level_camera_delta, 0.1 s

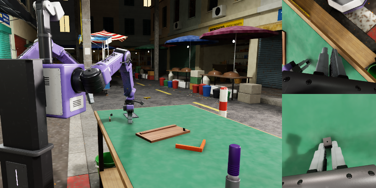R -81 422 1486, 0 100 0, 12 0 -99, 17. L -350 283 1482, 31 89 -34, -60 46 65, 10. Base. Camera 1203, 0 15 99, 100 0 0

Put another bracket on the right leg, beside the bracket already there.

R500464500500500500483 L500500500500500500501 B500500500
